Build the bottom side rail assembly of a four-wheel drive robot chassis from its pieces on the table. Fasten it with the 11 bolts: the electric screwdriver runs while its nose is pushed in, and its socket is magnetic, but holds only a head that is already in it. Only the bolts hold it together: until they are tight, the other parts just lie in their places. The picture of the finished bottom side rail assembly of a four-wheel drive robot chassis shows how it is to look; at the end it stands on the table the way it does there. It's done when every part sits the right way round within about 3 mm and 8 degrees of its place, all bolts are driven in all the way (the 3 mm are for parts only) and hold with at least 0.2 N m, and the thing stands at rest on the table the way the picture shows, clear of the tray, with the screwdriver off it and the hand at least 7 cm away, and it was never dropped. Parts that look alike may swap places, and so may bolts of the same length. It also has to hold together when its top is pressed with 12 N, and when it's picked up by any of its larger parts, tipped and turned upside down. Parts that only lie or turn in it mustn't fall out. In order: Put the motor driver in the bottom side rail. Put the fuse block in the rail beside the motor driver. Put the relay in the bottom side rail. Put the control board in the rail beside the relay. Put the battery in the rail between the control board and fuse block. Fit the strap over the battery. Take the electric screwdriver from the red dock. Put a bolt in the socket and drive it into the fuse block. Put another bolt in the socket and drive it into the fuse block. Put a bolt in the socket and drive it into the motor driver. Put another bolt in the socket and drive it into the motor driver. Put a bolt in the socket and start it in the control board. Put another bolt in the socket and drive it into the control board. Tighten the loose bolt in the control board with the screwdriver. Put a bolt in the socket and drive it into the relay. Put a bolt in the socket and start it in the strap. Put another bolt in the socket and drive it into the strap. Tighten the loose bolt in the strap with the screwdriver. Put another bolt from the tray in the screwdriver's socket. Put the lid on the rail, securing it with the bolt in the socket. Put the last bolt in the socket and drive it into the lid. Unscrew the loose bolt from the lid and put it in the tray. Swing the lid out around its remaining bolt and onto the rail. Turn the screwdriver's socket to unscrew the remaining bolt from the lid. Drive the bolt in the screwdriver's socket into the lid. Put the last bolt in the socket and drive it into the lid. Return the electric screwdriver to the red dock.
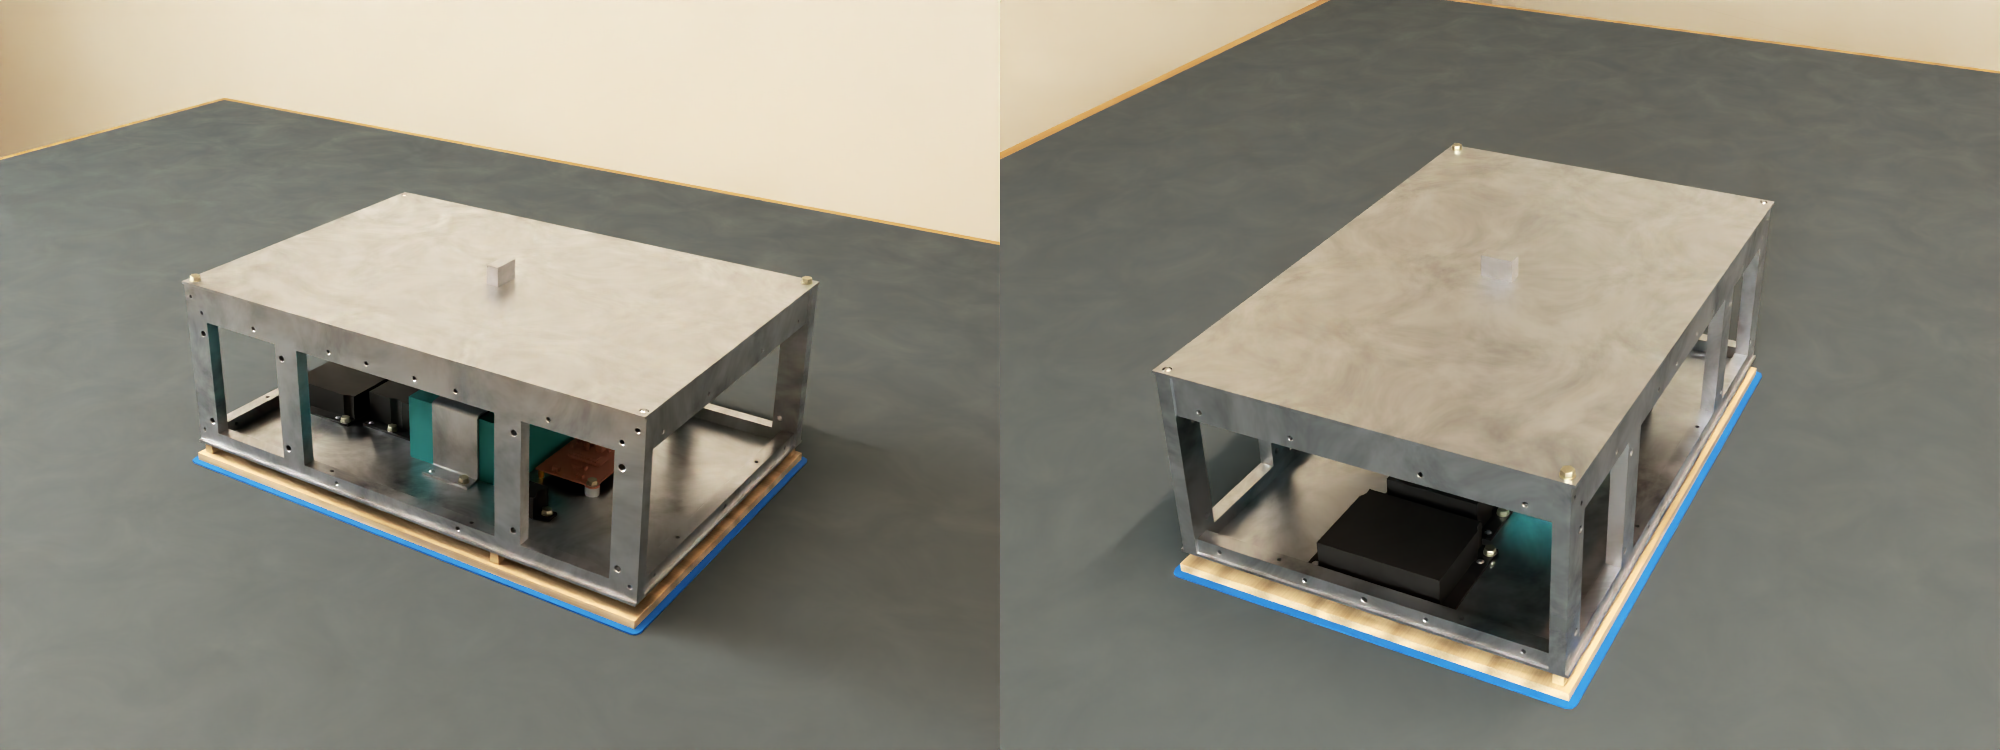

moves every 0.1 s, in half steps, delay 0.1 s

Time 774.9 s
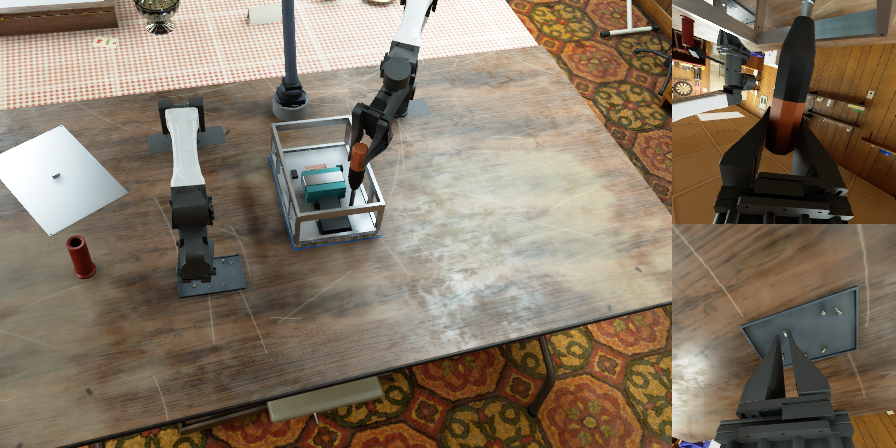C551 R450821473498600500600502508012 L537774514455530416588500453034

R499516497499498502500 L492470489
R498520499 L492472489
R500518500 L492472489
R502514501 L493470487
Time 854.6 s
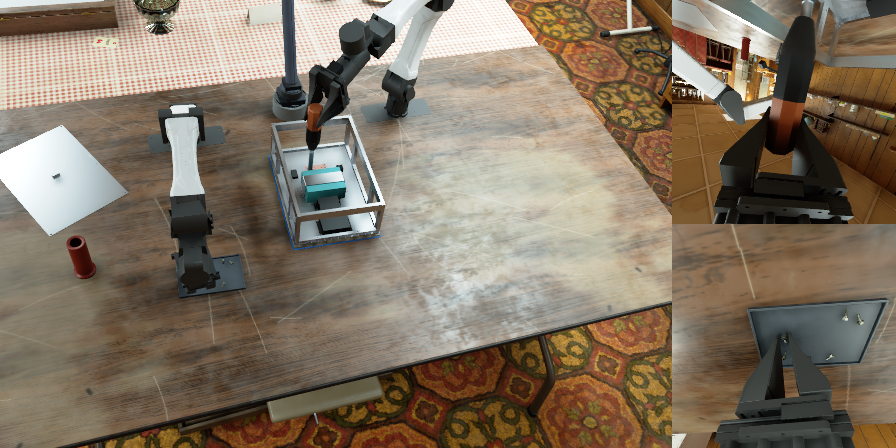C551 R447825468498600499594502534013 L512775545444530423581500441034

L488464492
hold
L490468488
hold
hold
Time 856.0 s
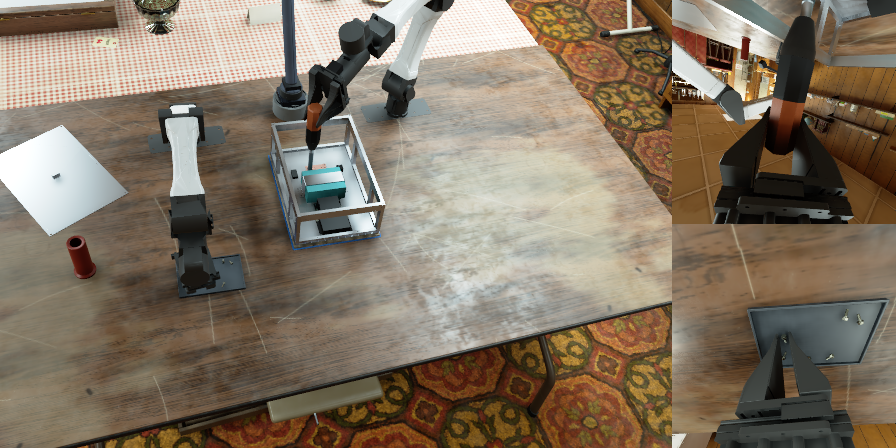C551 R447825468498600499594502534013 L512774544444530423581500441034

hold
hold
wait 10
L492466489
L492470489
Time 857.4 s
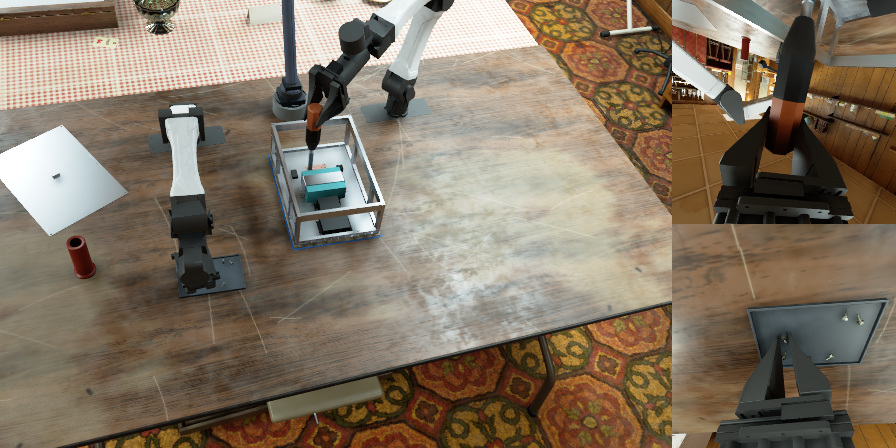C551 R447825468498600499594502534013 L512774544444530423581500441034

L491472491
L491472491
L492470489
hold
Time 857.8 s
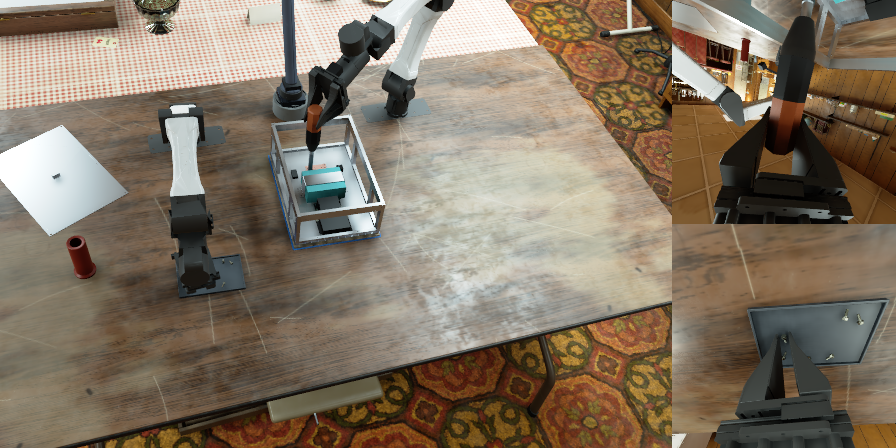C551 R447825468498600499594502534013 L512776544444530423581500441034

L492468489
hold
hold
hold
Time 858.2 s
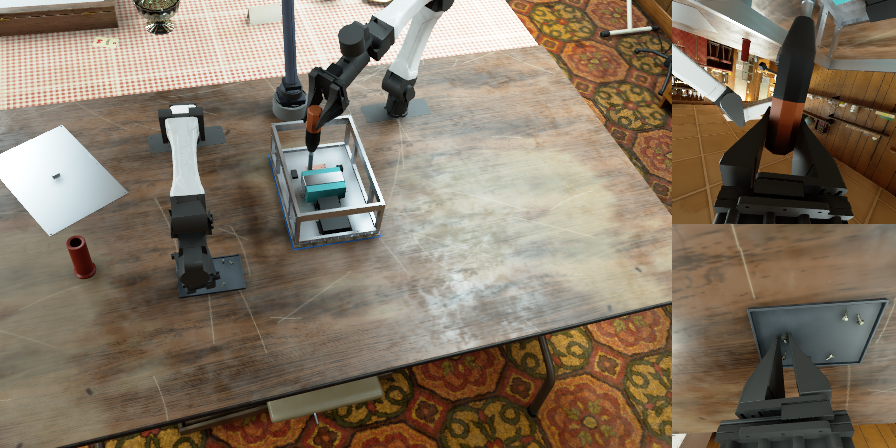C551 R447825468498600499594502534013 L512776545444530423581500441034

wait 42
L493466487
hold
hold
hold
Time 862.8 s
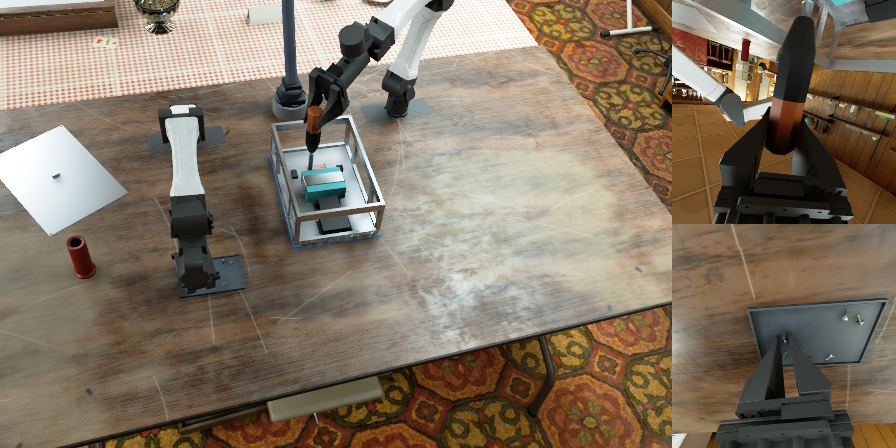C551 R447825468498600499594502534013 L512776544444530423581500441034

hold
hold
hold
hold
hold
hold
hold
hold
hold
hold
hold
hold
hold
hold
hold
hold
hold
hold
hold
hold
hold
L492464489
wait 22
L493464487
hold
hold
hold
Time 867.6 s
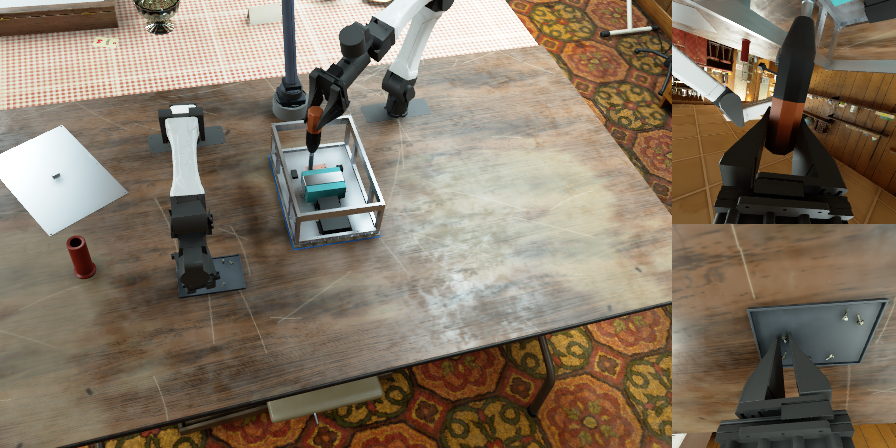C551 R447825468498600499594502535013 L512776544444530423581500441034

L492464489
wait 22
L492466489
L495470488
hold
hold
hold
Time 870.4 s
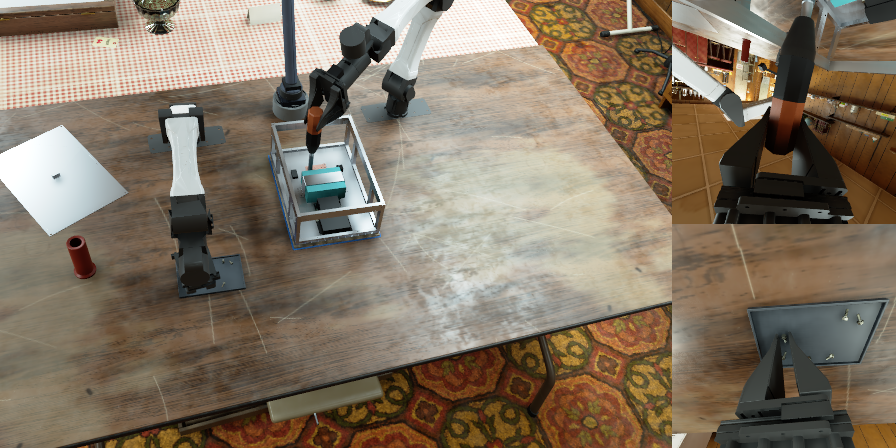C551 R447825468498600499594502535013 L512777544443530423581501441034

hold
hold
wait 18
R500500500500500500497 L494468490
R500500500500500500496 L493470492489500508500
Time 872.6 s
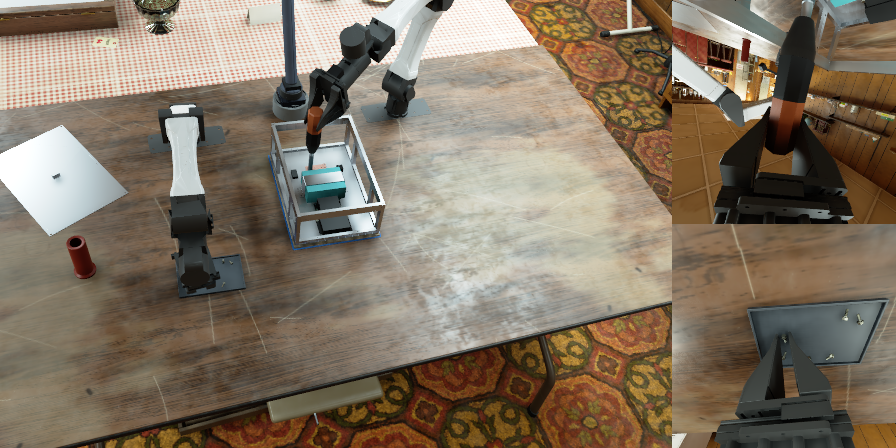C551 R447825468498600499594502535013 L512777544443530423581501441034

L491476495493500505500
R503500499500500500497 L497496501500500500500
L506522510508500493500
R500500500 L518556522519500485500
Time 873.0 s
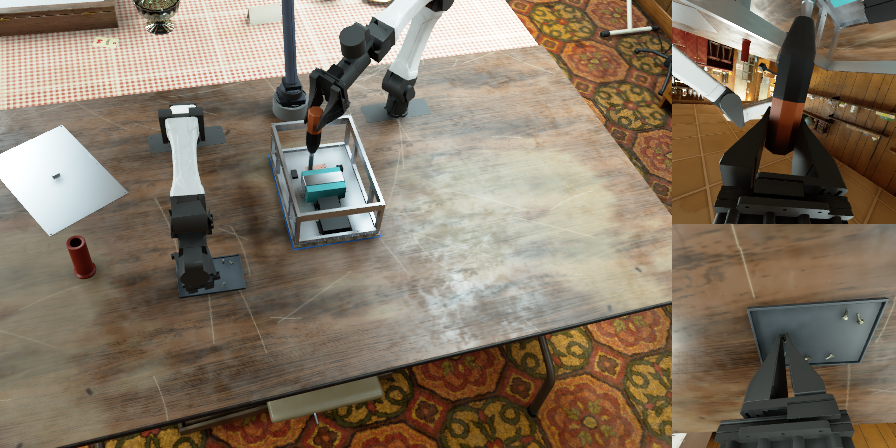C551 R447825468498600499594502534006 L512777544444530423581500441034

L529590535530500475500
L535608542537500472500
L538614548541500467500
L540612549
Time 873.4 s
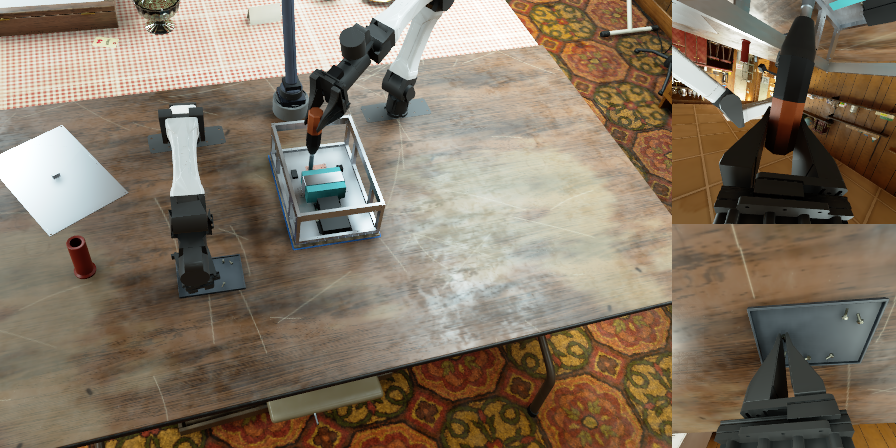C551 R447825468498600499594502534006 L512778544444530423581501441034

hold
hold
L538606548
L528584537531500473500
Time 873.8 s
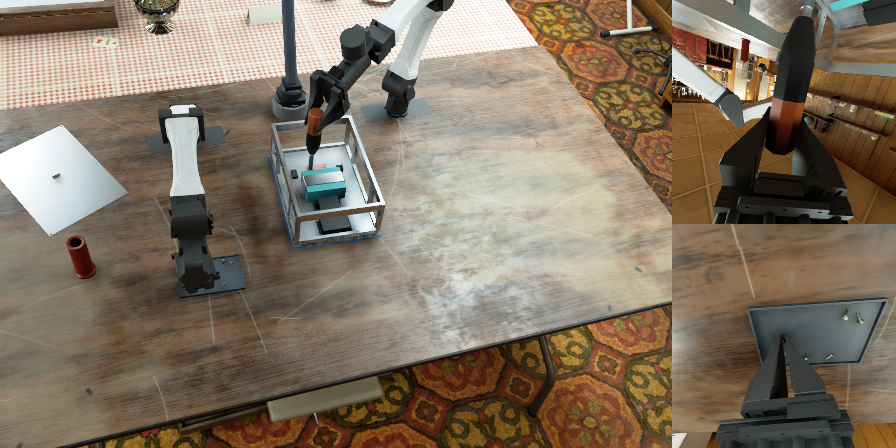C551 R447825468498600499594502534006 L512778545444529423581501441034

L516552522520500483500
L508526511510500489500
L502504501502500496500
L497490496497500501500
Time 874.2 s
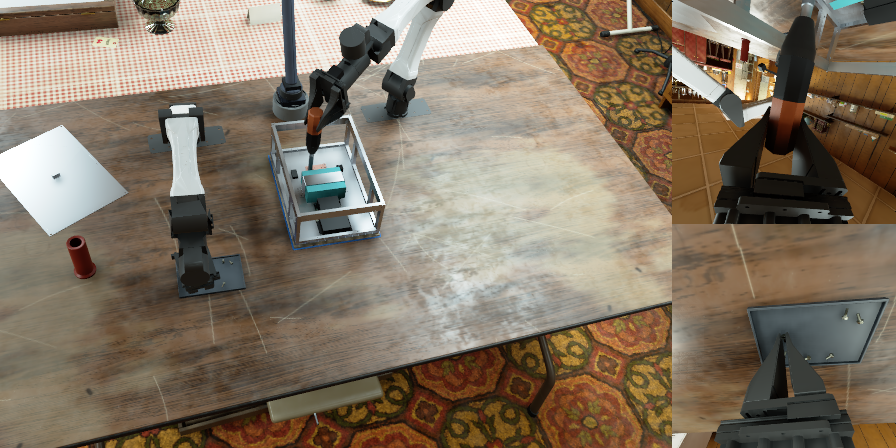C551 R447825468498600499594502534006 L512778545444529423581500441034

L495480493494500504500
L496478491493500505500
L495480493
hold
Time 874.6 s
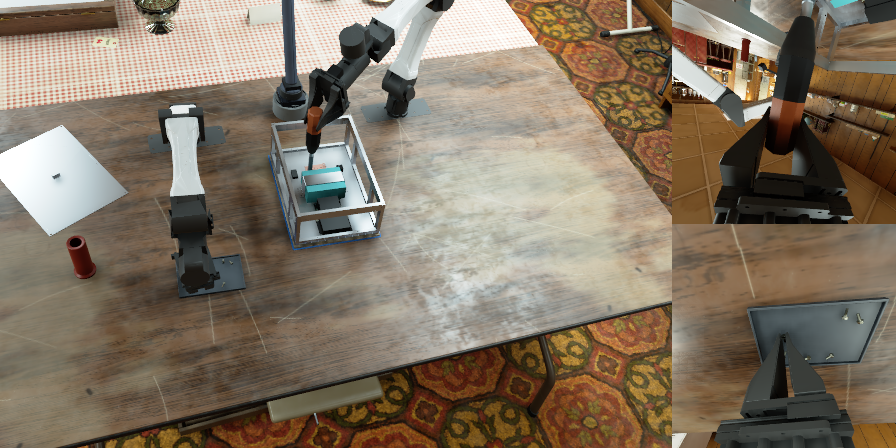C551 R447825468498600499594502534006 L512777545444529423581500441034

hold
hold
hold
hold
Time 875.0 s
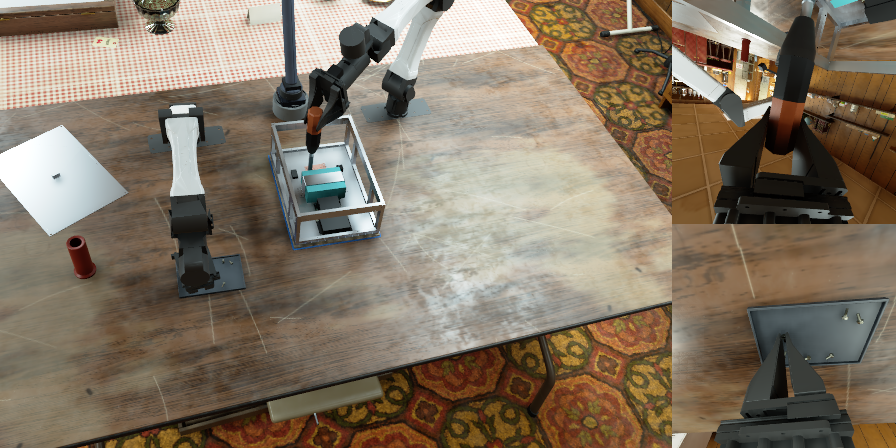C551 R447825468498600499594502534006 L512777545444530423581500441034

hold
hold
hold
hold
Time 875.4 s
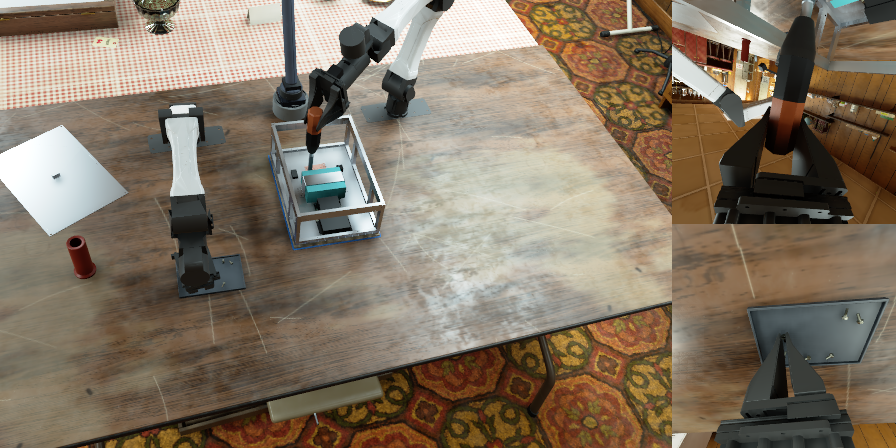C551 R447825468498600499594502534006 L512777545444530423581500441034

hold
hold
hold
hold
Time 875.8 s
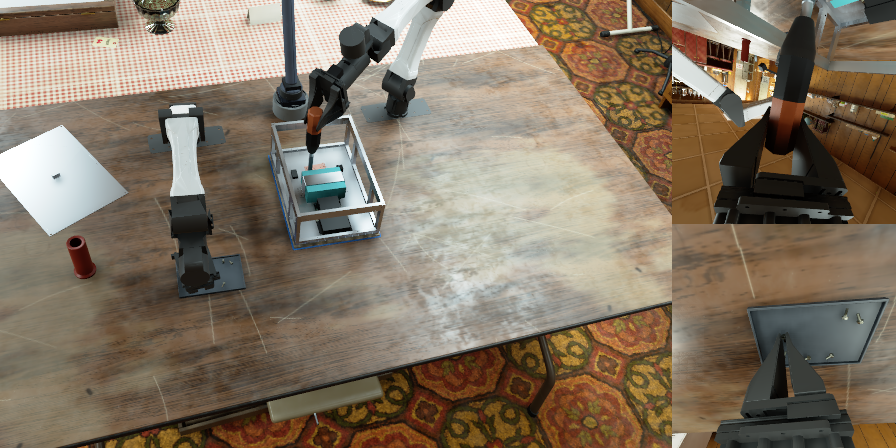C551 R447825468498600499594502534006 L512777545444530423581500441034

hold
hold
hold
hold
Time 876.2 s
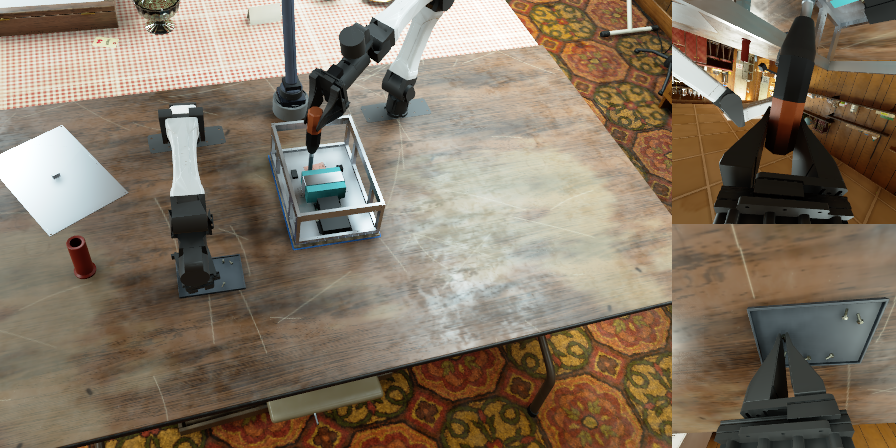C551 R447825468498600499594502534006 L512777545444530423581500441034

hold
hold
hold
hold
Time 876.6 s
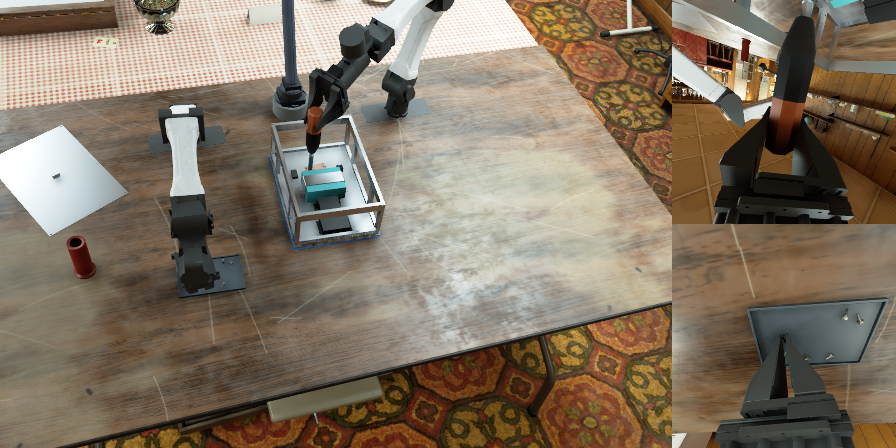C551 R447825468498600499594502534006 L512777545444530423581500441034

hold
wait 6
R500498500
R499494497
R501490498
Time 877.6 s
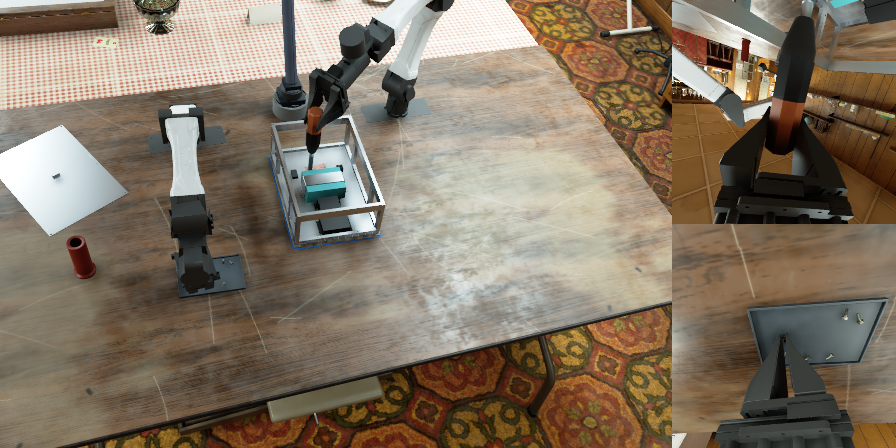C551 R447825468498600499594502534006 L512777545444530423581500441034

R500488500
R499492502500490500500
R502496501500474500500
R499498497501456498500
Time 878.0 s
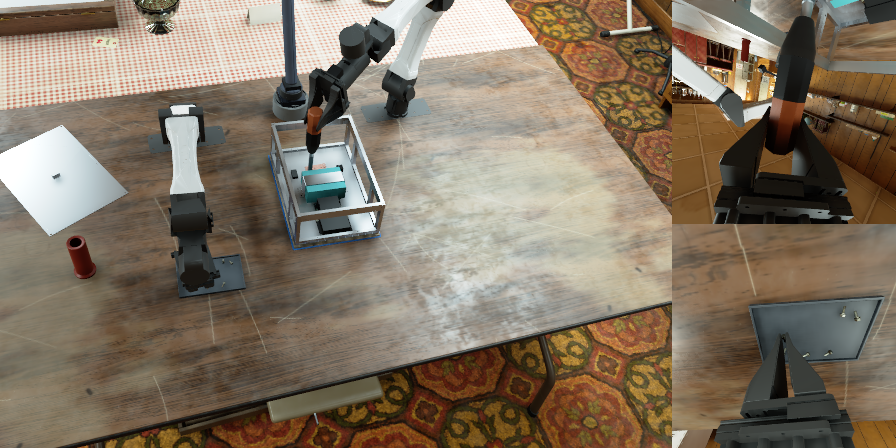C551 R447823468498600499593502536006 L512777545444530423581500441034

R501500498503438499500
R500500500503436499500
R500498500500446500500
R498500499498466499500
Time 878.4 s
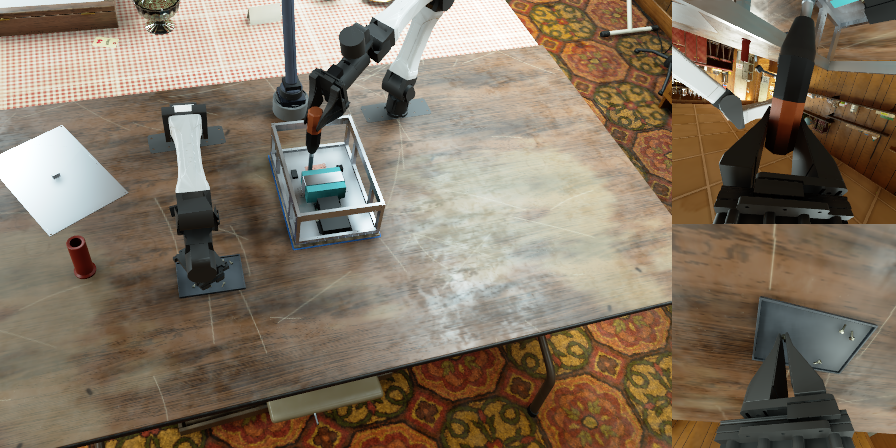C551 R447823468499600499575502566006 L512777545444530423581500441034

R496506498498484499500
R498510499
R499512497
R499508497
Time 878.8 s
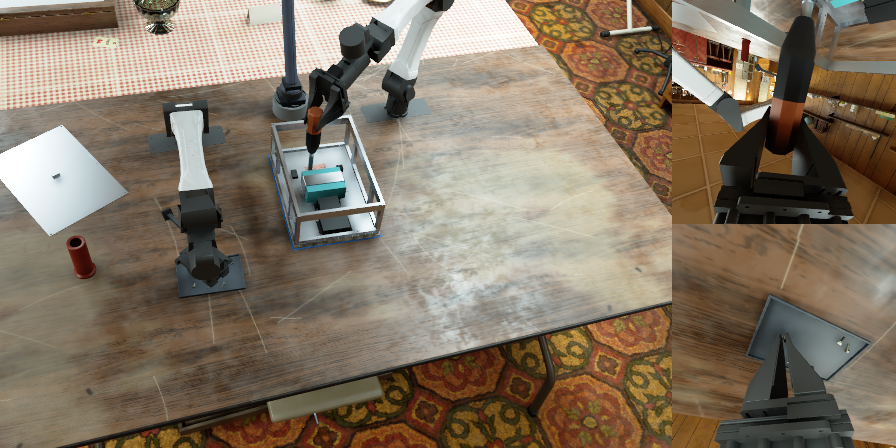C551 R447824468499600498564502576006 L512777545444530423581500441034

hold
hold
hold
hold
hold
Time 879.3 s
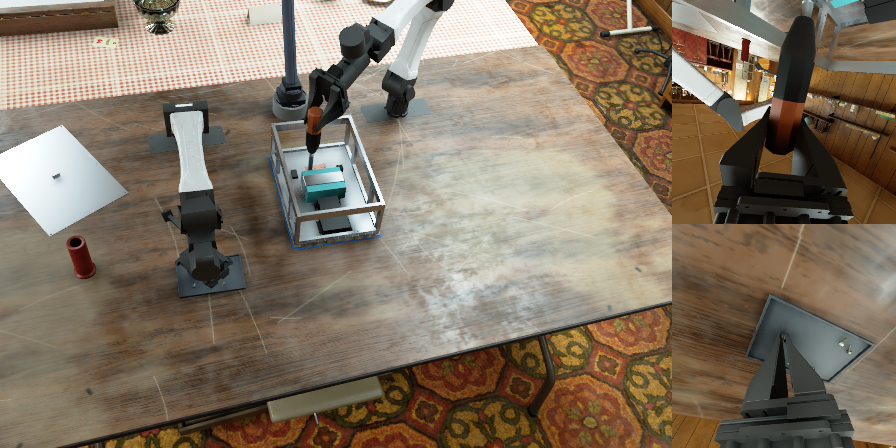C551 R447825468499600497564503576006 L512777545444530423581500441034

hold
hold
R500502500500498500507
hold
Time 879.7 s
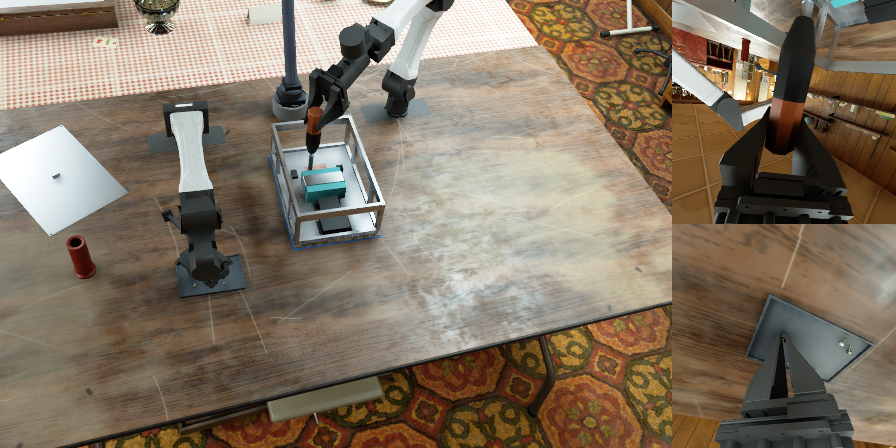C551 R447825468499600497564503576006 L512777545444530423581500441034

hold
R500500500500500500500
hold
R500498500
R500494500
R498490499
R499486497
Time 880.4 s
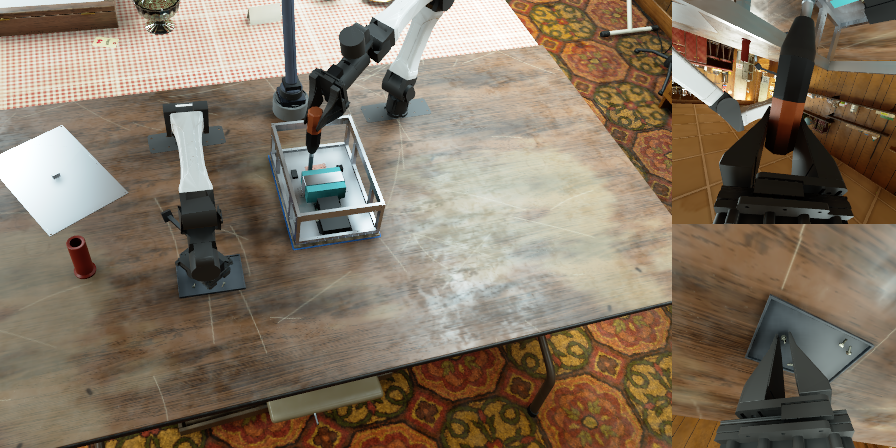C551 R447825468499600498564502577013 L512777545444530423581500441034

R499484497500502500500
R498486499
R503490499
R506494496501500503500
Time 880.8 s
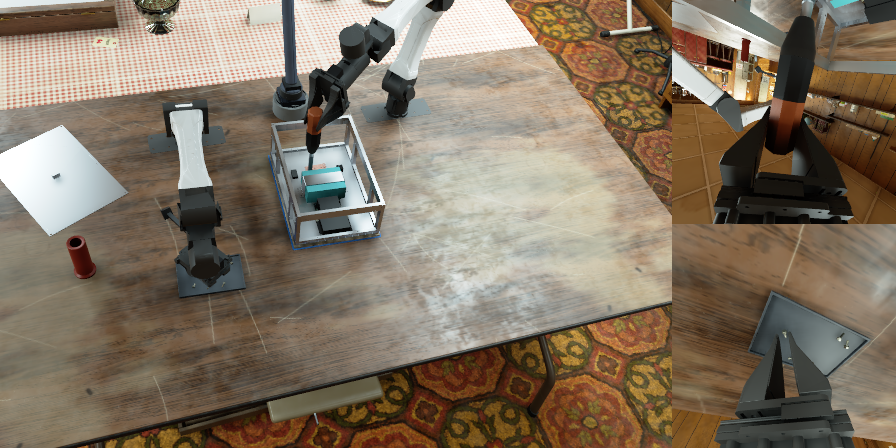C551 R447822467499600497564503576013 L512777545444530423581500441034

R505496494503500504500
R508500493504498504500
hold
hold
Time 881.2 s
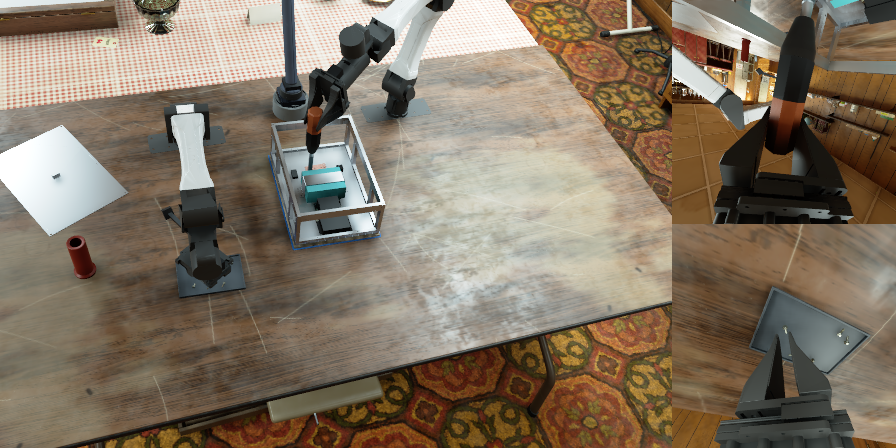C551 R448821466497600499564502576013 L512777545444530423581500441034

hold
hold
hold
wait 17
R503504499501498503500
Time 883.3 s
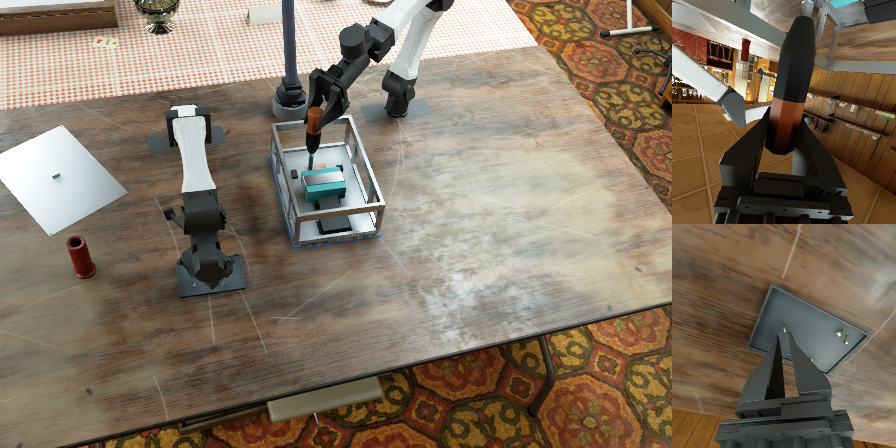C551 R448821466497600500564502577013 L512777545444530423581500441034

R505510498501494503500
R505516498501490503500
R503520499
R500520500
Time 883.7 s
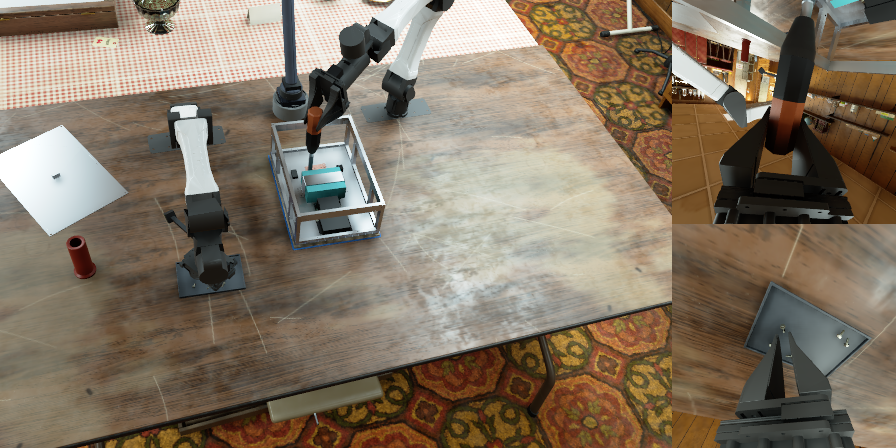C551 R449823466496600500561503579013 L512777545444530423581500441034

hold
hold
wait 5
R500502500500500500497
R500502500500500500508
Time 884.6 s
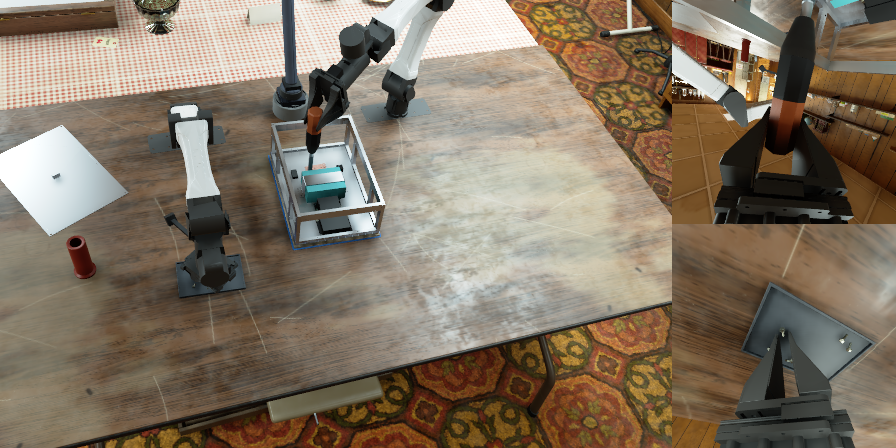C551 R449825466496600500561503580013 L512777545444530423581500441034

hold
R498500499500500500497
hold
R501500498500498500497
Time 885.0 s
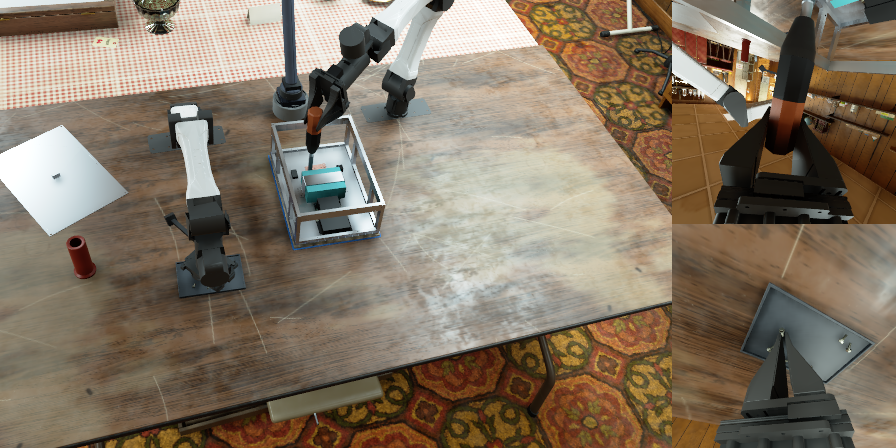C551 R449825466496600500561502580005 L512777545444530423581500441034

hold
hold
hold
hold
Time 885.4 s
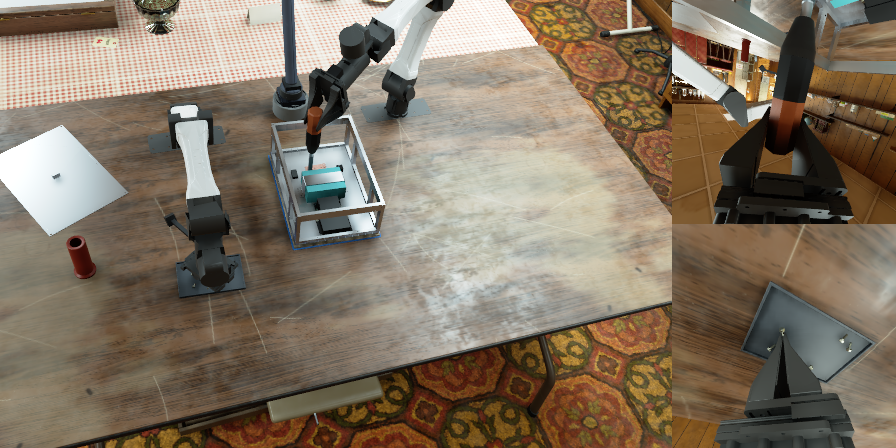C551 R449825466496600500560502580001 L512777545444530423581500441034

hold
hold
hold
hold
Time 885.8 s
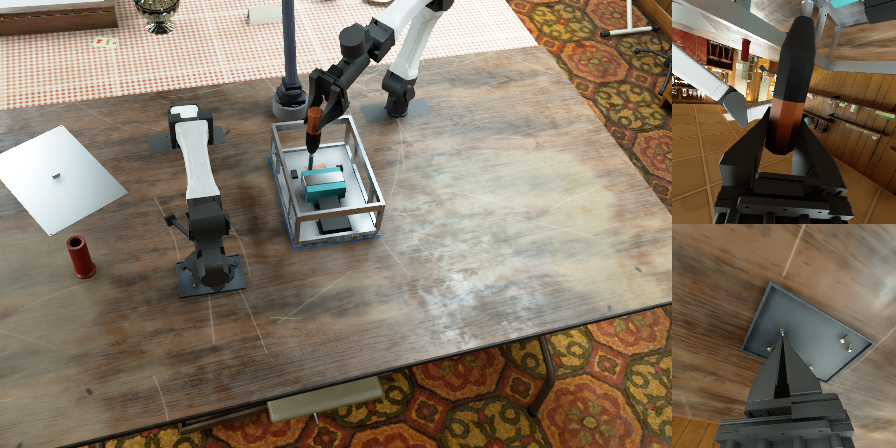C551 R449825466496600500560502580001 L512777545444530423581500441034

hold
hold
R500502500500500500508
hold
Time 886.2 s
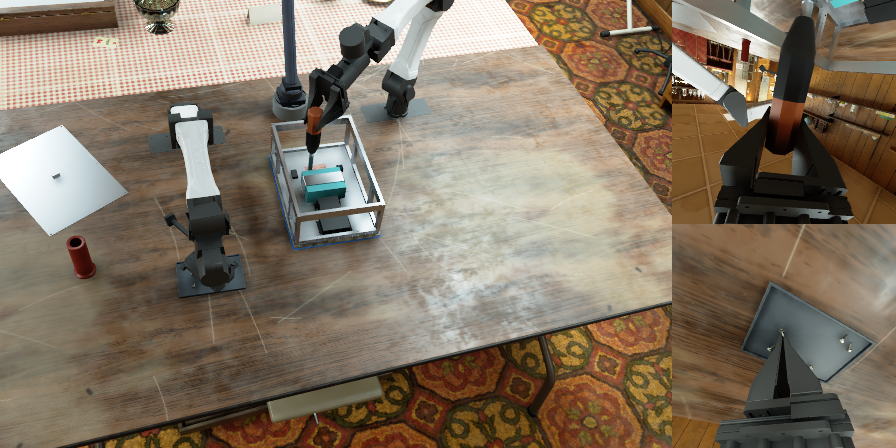C551 R449825466496600500560502580002 L512777545444530423581500441034

hold
hold
hold
hold
hold
R502500501
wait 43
R499498502
R499494502500502500500
R501488507502506496500
R503478513503510495500
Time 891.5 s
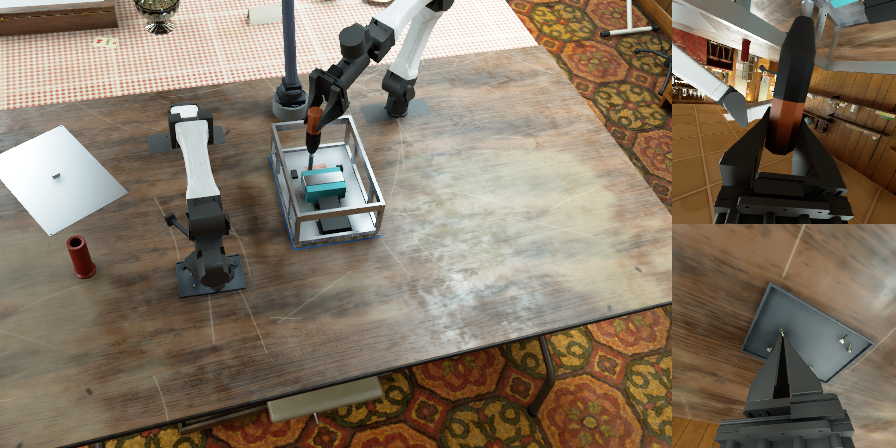C551 R449825466496600500560502580002 L512777545444530423581500441034

R506474523507516490500
R509474531509524487500
R510478538510532485500
R509484540510536485500
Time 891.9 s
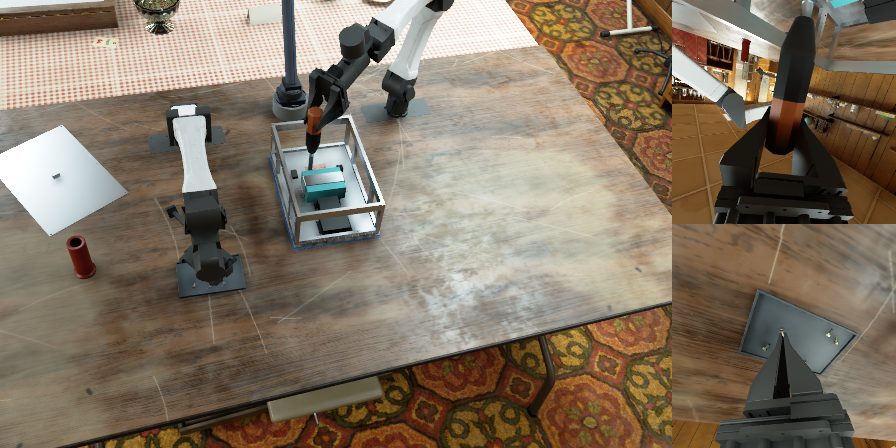C551 R450821470502600504568496573002 L512777545444530423581500441034

R507486539512538486500
R505488534513540488500
R503488529512540490500
R503486526512540490500
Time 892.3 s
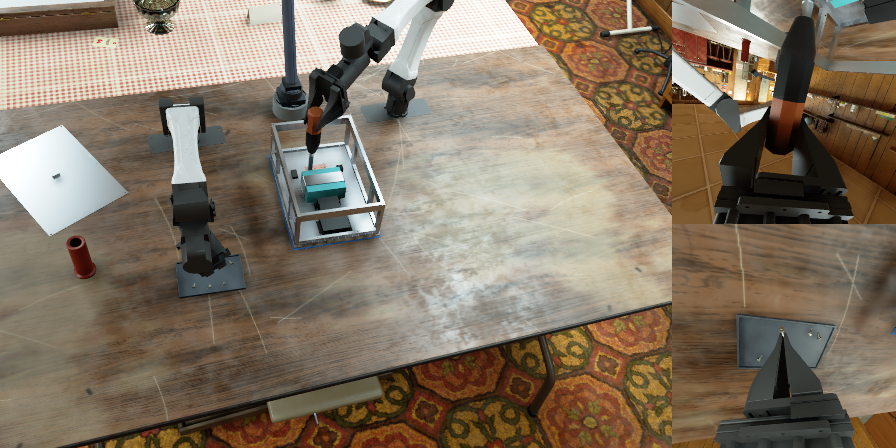C551 R451819476513599510582484554002 L512777545444530423581500441034

R505486525512540490500
R506486523513540491500
R506484523513540491500
R506482523513540493500
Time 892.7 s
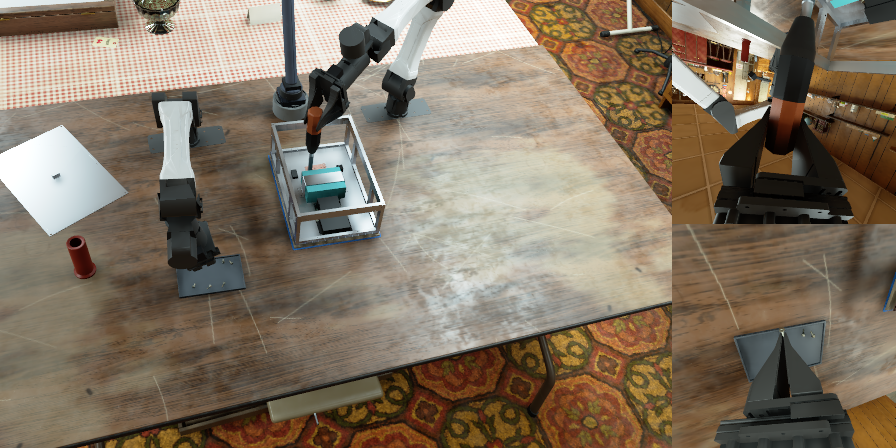C551 R452816481522597513592475530002 L512777545444530423581500441034

R508482524515540492500
R511482523515540492500
R511480523515538492500 L495476493
R512476524515538492500 L493470492492500507500
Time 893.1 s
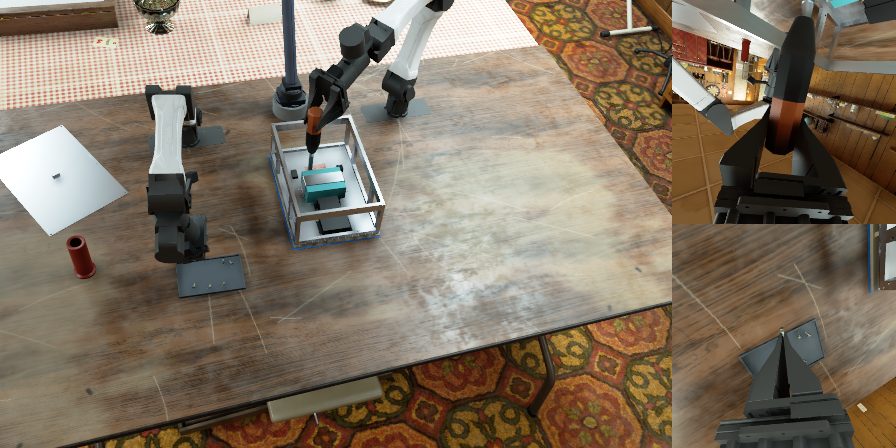C551 R453813486531594516595468503002 L512777545444530423581500441034

R516474526518538491500 L493456492491500509500
R516472526519538489500 L496438496489500512500
R516472526521536490500 L495416502489500517500
R516470526521536490500 L496394504488500523500
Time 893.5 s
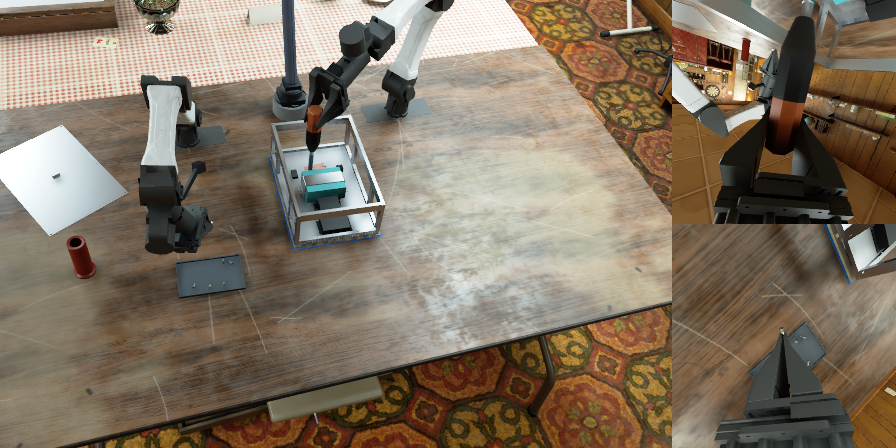C551 R455809490541590517590463476002 L512775545444530423581500441034

R518470527521536490500 L496380504486500529500
R518470527522536488500 L490378506484500532500
R519472530524534488500 L485386499483502534500
R520474532524534488500 L476398486480502535500
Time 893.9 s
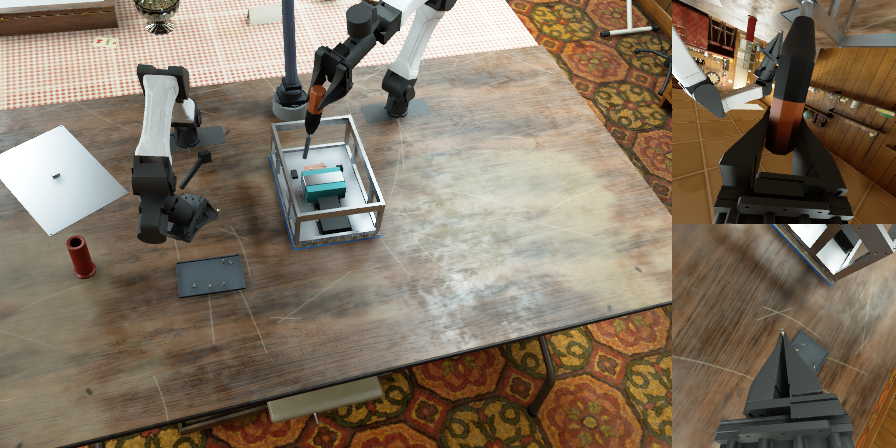C551 R457804495550585518580462454002 L512763547442524423581507441034

R520476532526532488500 L463412470476500535500
R522476531526532488500 L455426452470496537500
R524482532526532488500 L447440442469494536500
R523486534526530488500 L439452438469490534500
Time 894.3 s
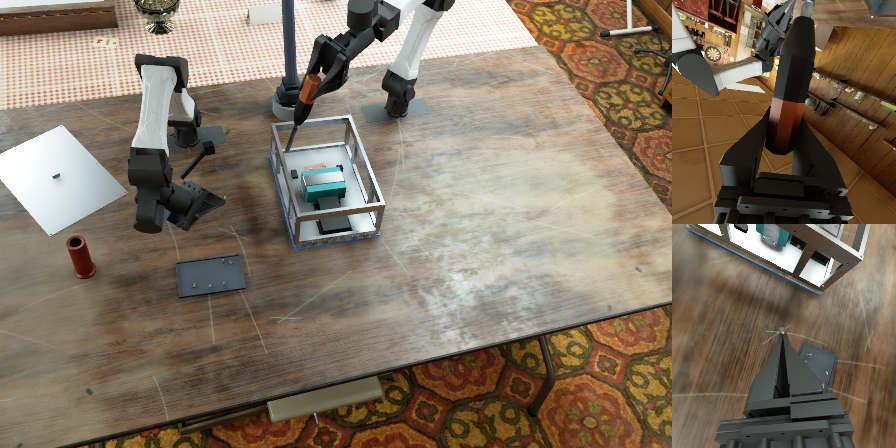C551 R461799502562576520563467430002 L506752542439508421579515441034

R524496537529528488500 L440464441473486531500
R526506542530528488500 L445474450478484529500
R525516544530526490500 L456480462482486527500
R522522540527522491500 L466478474
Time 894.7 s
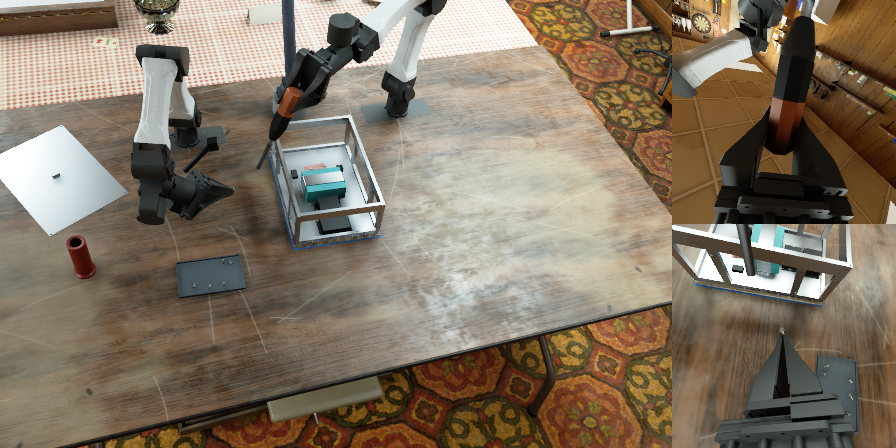C551 R466798509572566521546477414002 L495754531446493416582518446034

R519524534521516493500 L479470485487496518500
R514522525515510496500 L488466492
R510516516510506498500
hold
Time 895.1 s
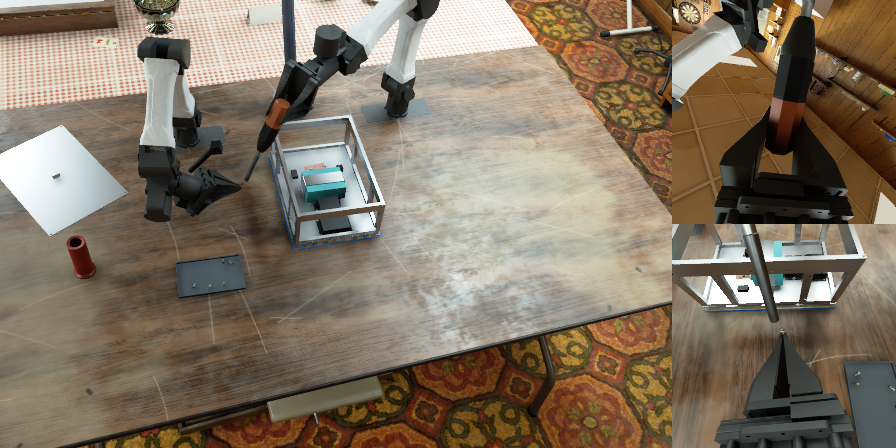C551 R469802515577560521535488407002 L490758527450491414584520449034

hold
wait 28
R502496501
R501494503
R501492503
